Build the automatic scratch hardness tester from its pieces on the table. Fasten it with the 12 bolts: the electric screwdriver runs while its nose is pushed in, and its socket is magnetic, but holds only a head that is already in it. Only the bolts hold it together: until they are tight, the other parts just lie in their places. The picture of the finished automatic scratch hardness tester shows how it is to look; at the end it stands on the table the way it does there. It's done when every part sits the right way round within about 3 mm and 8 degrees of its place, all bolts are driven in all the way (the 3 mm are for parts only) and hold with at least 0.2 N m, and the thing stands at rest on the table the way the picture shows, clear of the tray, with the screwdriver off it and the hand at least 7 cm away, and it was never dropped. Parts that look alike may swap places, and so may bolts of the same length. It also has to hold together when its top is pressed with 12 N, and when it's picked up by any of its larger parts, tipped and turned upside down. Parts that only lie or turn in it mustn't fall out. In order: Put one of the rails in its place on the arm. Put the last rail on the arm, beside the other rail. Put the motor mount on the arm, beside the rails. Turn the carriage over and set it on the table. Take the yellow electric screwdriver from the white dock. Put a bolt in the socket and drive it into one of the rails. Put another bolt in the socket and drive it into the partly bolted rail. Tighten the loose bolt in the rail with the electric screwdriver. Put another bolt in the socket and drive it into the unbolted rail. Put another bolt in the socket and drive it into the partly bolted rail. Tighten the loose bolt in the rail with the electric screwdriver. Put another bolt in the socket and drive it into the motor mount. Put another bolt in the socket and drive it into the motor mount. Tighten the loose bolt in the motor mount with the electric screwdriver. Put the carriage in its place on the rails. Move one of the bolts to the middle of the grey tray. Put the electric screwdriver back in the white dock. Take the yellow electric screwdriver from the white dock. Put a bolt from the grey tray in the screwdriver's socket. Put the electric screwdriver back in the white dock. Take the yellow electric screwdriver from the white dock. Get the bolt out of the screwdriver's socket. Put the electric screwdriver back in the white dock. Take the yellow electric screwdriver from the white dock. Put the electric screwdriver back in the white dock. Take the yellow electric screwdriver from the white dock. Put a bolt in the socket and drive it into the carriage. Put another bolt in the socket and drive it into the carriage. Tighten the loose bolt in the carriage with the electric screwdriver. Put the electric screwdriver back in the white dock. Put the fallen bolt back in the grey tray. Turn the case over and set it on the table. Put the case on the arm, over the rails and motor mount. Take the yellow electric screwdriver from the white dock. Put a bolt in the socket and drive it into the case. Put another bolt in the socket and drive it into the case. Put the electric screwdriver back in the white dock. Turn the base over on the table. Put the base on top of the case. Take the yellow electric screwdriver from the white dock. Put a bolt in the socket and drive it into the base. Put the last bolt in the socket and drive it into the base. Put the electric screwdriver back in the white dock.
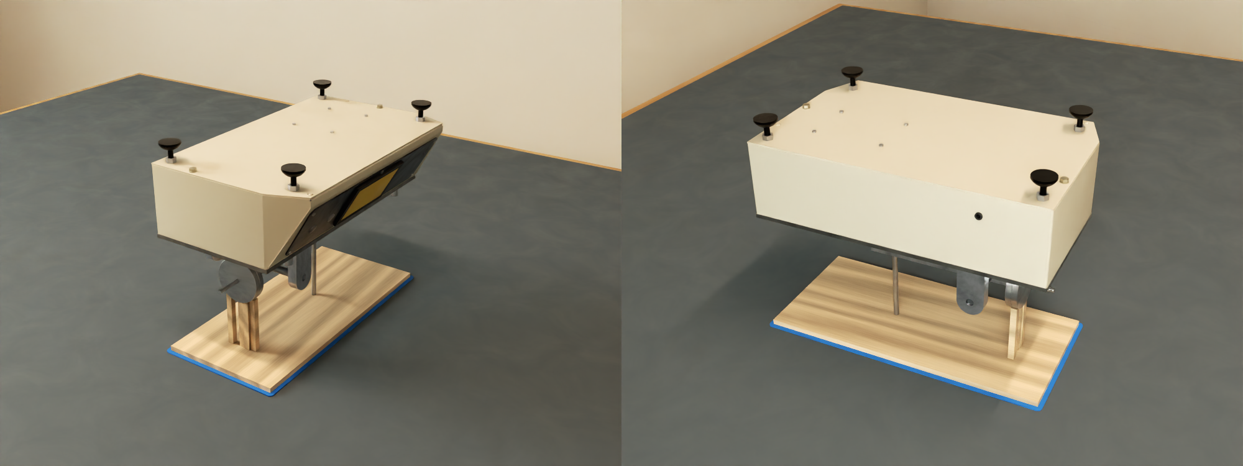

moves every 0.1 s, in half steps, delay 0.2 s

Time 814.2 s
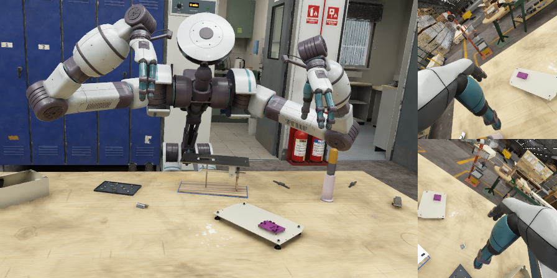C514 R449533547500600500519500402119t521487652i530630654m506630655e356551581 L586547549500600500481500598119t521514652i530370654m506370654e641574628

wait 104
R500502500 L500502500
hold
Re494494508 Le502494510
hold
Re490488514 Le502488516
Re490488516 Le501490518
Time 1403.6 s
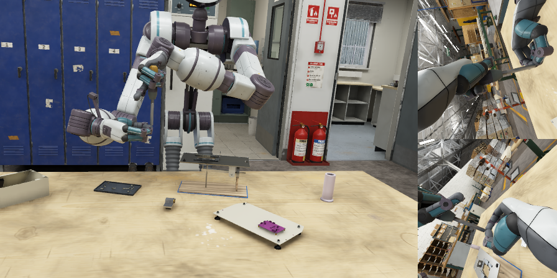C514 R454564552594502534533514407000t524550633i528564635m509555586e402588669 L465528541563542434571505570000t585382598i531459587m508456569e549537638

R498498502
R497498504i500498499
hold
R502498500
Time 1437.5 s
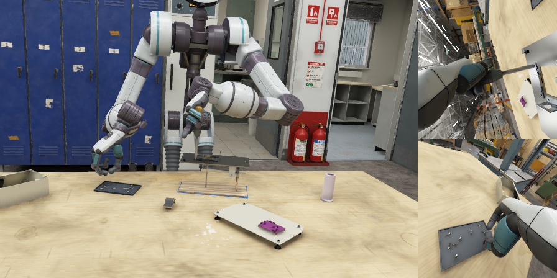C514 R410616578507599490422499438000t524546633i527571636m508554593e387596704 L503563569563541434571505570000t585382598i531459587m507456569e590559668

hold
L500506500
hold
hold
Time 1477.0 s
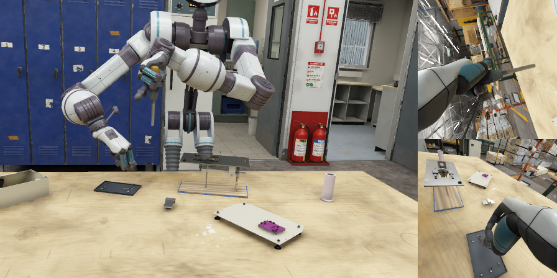C514 R430606569523594524567503426000t524549633i528565635m509555583e351562676 L466528541563541434571505570000t585382598i531459587m508456569e550538638

R534446470539524457500
R534448472535524454500i501497498
R536452472533524454500
R536452472532524451500
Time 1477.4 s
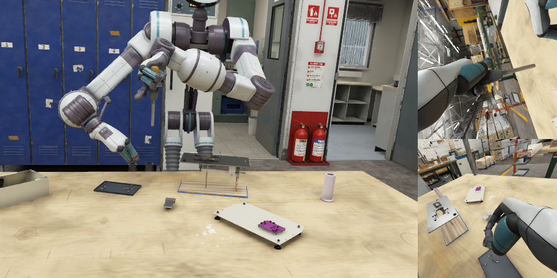C514 R438593563554572543555509417000t524549633i528565635m509555583e360565668 L466528541563541434571505570000t585382598i531459587m508456569e550538638

R536450474530524449500
R535452476528524450500
R535456478524524452500
R530464483518520459500
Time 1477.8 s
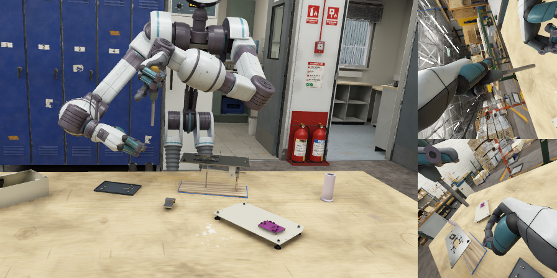C514 R447581557581537545544512411000t524549633i528565635m509555583e370572667 L466528541562541434571505570000t585382598i531459587m508456569e550538638

R523474488514514470500
R514484492507508483500
hold
L498500502
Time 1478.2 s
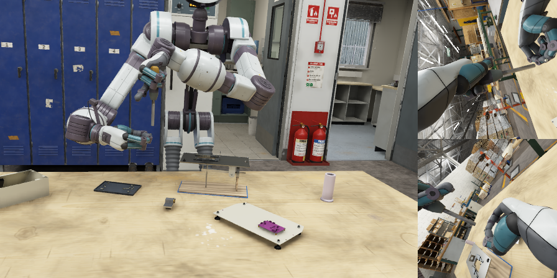C514 R454572553593506536535514407000t524549633i528565635m509555583e379580670 L466528541562541434571505570000t585382598i531459587m508456569e550538638

R498500502500500498500
hold
R500500500
hold
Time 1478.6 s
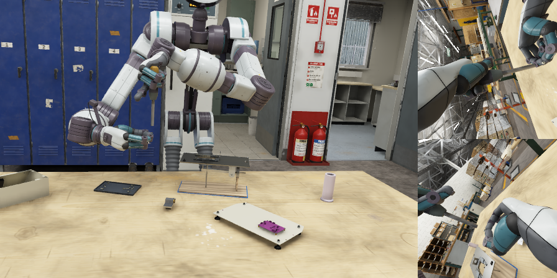C514 R454571552594502535534514407000t524549633i528565635m509555583e380581671 L466528541562541434571505570000t585382598i531459587m508456569e550538638

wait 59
R500496500m500500501
R500492500m500500502
R502486500
R504482501m500500502
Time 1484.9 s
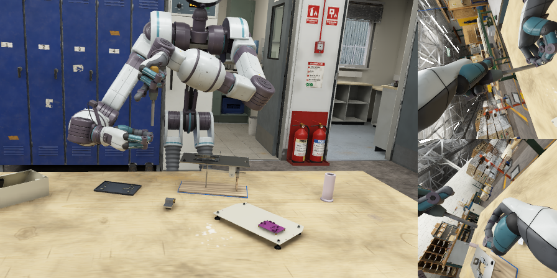C514 R454571552594501535534514407000t524549633i528565635m509555583e380581670 L466528541562541434571505570000t585382598i531459587m508456569e550538638

R502480500
R500482500
R498486500
R500490500
